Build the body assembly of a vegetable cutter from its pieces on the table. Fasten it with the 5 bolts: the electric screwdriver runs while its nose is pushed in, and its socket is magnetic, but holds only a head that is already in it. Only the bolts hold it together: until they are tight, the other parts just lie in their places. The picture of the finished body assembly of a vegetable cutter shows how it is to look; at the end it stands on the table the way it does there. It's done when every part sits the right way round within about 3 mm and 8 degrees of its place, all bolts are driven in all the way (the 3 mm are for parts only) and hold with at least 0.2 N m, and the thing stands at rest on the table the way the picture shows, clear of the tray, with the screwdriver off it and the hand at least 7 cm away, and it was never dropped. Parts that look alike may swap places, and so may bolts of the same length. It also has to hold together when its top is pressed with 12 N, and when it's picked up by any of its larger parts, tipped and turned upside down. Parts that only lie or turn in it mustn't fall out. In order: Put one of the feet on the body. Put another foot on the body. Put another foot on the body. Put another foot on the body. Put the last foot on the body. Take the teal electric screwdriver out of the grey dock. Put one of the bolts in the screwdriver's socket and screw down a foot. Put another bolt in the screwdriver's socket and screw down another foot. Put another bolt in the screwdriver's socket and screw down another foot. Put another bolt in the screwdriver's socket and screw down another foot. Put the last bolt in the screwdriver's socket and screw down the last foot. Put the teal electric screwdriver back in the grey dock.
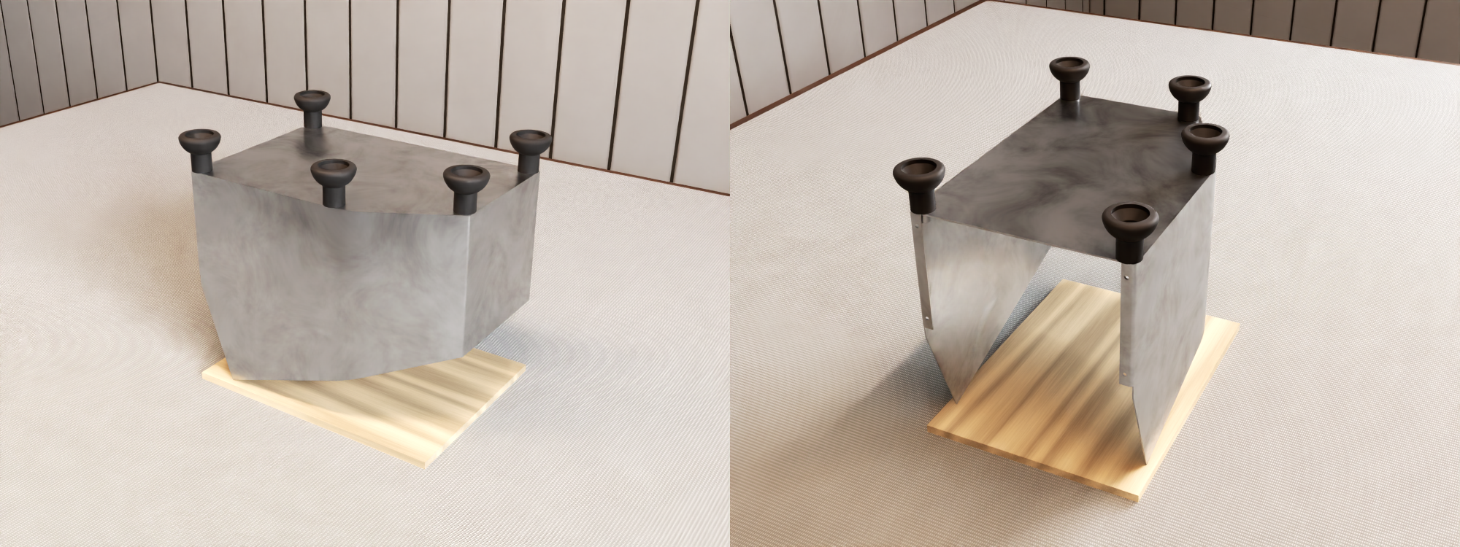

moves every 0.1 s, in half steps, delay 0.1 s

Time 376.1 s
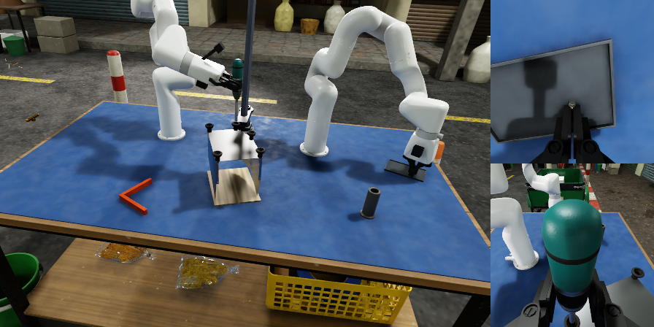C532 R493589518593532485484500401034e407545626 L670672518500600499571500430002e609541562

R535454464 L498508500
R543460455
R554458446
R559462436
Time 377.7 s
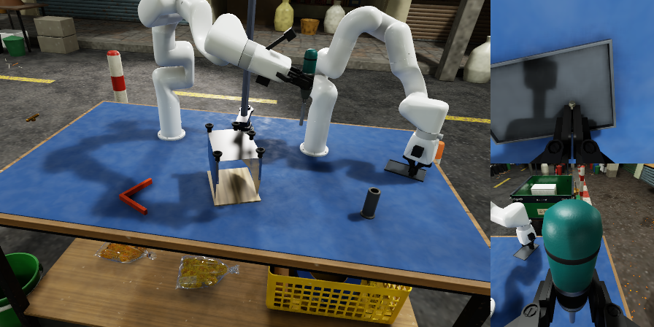C532 R543570468593533486485501401034e432541565 L670672518500600499571500430002e609541562

R504510496
R502508500
R500508500
R500506500
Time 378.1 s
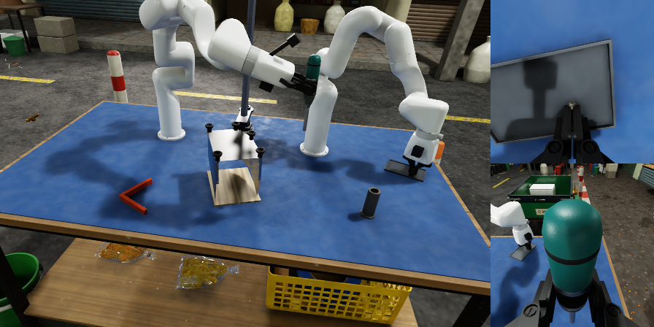C532 R544572467594532485484500401034e433542563 L670672518500600499571500430002e609541562

hold
hold
hold
hold
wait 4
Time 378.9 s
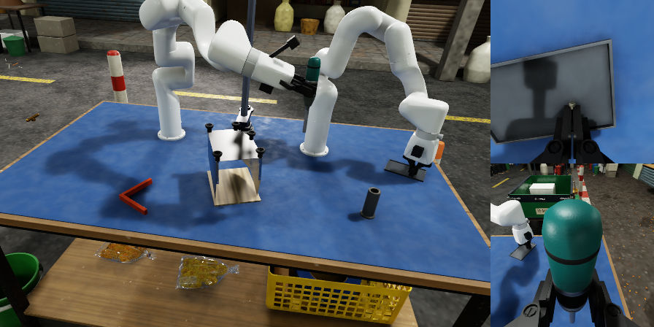C532 R544573467593532485484500401034e433542563 L670672518500600499571500430002e609541562

hold
hold
hold
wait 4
L498494502
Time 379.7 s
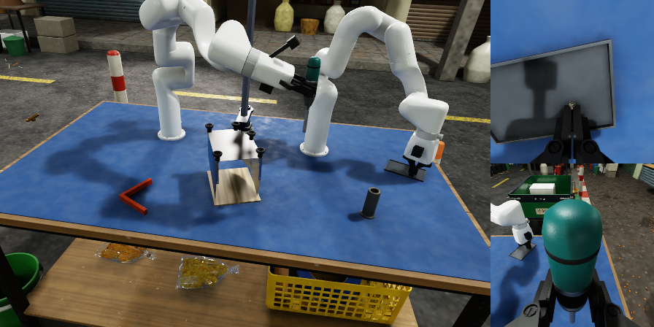C532 R544573467593532485484500401034e433542563 L670673518500600499571500430002e609541562

L498478502500502502500
L494456498498518506500
L484442493495536512500
L475446486491552517500
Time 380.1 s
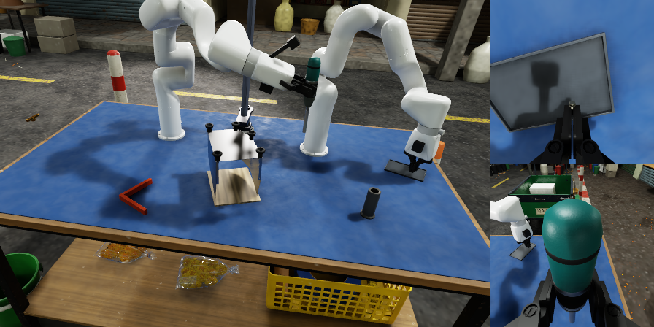C532 R544573467593532485484500401034e433542563 L669666518497600498565501424002e604539562

L465460481488564521500
L457472481486568523500
L453476478482566523500
L448480476478568522500e494498494
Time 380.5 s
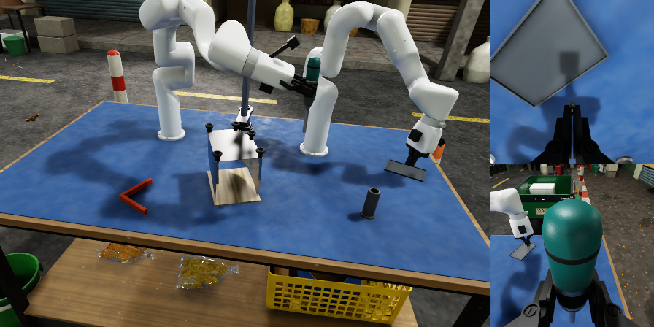C532 R544573467594532485484500401034e433542563 L661658514481598495523499403002e597537561

L446484474474566520500
L442486474470566520500
L442488478468564520500
L442488476466562520500
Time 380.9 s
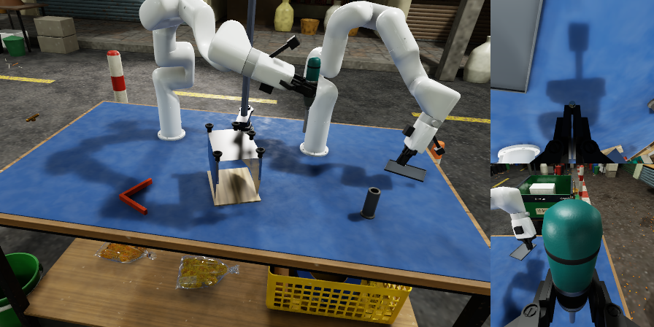C532 R544573467594532485484500401034e433542563 L649655509463592490475480405002e596537560

L442490476462560519500
L442490474461560517500
L444488474459556517500
L444488474455554517500e516504503
